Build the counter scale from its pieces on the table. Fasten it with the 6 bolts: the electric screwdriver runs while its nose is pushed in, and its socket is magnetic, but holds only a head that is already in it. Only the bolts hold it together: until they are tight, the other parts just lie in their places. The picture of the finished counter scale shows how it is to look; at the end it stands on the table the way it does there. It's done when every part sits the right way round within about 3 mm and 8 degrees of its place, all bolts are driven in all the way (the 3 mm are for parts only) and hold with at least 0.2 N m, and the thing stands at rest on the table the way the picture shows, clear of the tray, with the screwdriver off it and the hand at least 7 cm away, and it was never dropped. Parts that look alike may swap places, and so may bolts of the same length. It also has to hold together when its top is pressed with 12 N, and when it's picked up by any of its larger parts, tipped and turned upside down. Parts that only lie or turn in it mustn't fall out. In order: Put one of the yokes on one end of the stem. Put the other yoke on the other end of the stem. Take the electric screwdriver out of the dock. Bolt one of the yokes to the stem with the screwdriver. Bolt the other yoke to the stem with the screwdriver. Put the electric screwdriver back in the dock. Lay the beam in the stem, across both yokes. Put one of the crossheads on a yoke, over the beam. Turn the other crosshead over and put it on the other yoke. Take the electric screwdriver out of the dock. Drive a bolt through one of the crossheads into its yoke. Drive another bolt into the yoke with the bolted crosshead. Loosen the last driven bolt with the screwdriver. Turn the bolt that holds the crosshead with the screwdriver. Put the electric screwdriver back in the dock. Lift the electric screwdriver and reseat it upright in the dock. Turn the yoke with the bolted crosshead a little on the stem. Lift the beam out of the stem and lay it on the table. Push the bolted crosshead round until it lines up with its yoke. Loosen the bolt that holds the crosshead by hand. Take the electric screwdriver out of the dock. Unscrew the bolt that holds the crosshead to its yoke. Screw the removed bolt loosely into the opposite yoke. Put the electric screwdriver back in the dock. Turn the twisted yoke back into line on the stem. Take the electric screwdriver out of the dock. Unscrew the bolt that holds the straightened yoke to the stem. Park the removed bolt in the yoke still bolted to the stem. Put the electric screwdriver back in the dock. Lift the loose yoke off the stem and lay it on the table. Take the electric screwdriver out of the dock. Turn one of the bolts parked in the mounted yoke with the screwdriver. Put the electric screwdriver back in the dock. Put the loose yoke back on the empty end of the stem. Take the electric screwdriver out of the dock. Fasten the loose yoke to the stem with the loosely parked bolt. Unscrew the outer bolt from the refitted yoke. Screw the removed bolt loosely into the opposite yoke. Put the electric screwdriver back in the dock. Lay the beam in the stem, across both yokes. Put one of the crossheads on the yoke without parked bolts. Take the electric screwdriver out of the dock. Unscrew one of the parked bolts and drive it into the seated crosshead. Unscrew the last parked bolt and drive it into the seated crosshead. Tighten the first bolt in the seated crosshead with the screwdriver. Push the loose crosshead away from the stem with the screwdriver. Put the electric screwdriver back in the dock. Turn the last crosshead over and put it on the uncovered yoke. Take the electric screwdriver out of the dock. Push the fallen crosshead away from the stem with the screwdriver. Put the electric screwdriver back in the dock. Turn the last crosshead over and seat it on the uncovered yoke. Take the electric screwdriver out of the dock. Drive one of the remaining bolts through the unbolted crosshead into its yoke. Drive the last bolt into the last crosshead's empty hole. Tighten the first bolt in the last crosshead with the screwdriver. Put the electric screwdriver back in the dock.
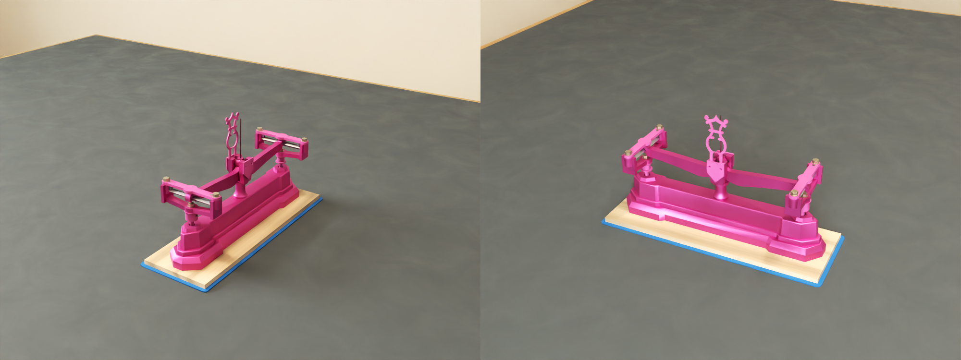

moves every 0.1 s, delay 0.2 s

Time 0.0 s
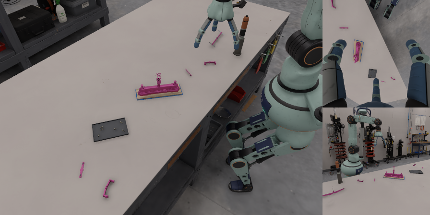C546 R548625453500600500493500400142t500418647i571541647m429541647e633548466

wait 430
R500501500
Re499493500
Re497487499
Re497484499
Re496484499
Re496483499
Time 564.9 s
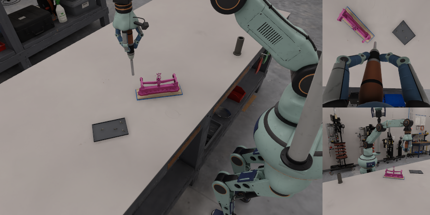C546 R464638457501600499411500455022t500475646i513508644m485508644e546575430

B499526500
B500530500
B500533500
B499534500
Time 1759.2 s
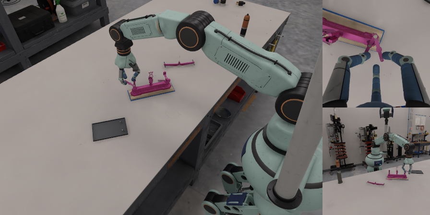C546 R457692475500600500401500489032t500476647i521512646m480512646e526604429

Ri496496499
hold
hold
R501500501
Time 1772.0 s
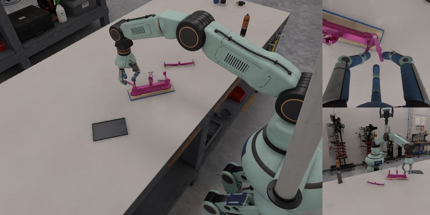C546 R457692475500600500400500491032t500476647i521512647m480512646e526604429

hold
hold
hold
hold
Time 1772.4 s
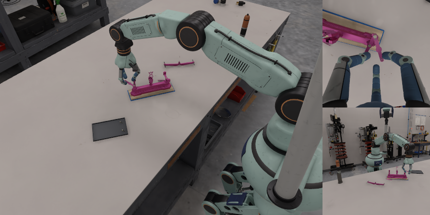C546 R457692475500600500400500491032t500476647i521512647m480512646e526604429

hold
hold
hold
hold
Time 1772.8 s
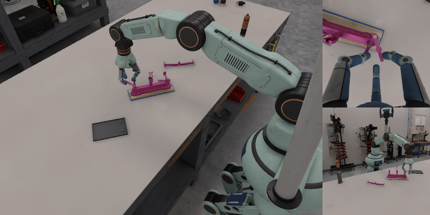C546 R457692475500600500400500491032t500476647i521512647m480512646e526604429

hold
hold
hold
hold
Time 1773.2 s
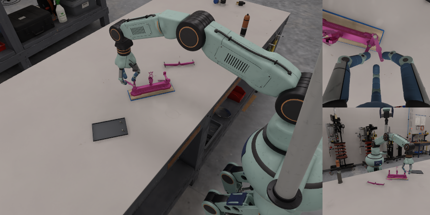C546 R457692475500600500400500491032t500476647i521512647m480512646e526604429

hold
hold
hold
hold
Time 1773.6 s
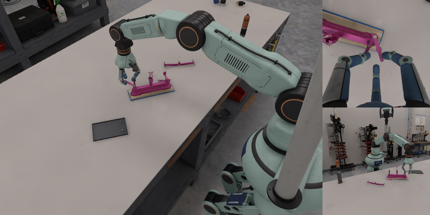C546 R457692475500600500400500491032t500476647i521512647m480512646e526604429

hold
hold
hold
hold
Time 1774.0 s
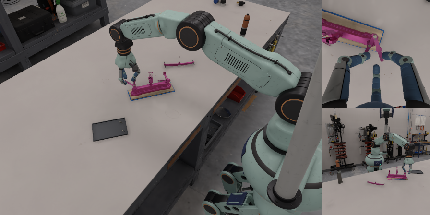C546 R457692475500600500400500491032t500476647i521512647m480512646e526604429

hold
hold
hold
hold
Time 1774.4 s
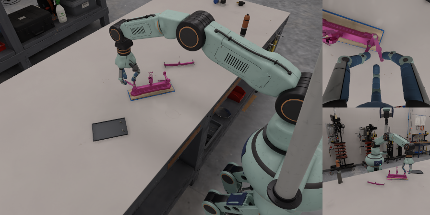C546 R457692475500600500400500491032t500476647i521512647m480512646e526604429

hold
hold
hold
hold
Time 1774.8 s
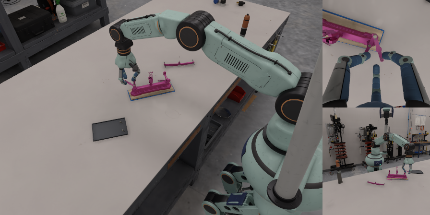C546 R457692475500600500400500491032t500476647i521512647m480512646e526604429

hold
hold
hold
hold
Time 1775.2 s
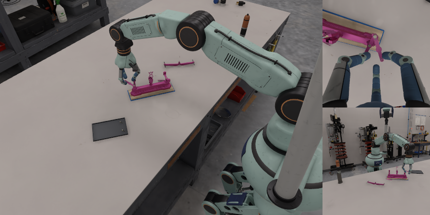C546 R457692475500600500400500491032t500476647i521512647m480512646e526604429

hold
hold
R501500501500501500500
hold
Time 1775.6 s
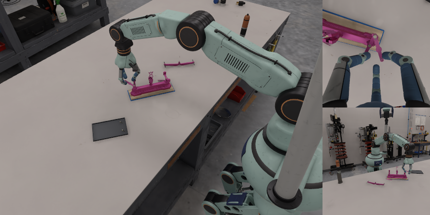C546 R457692475500600500400500491032t500476647i521512647m480512646e526604429

R502500501500502500500
hold
hold
hold
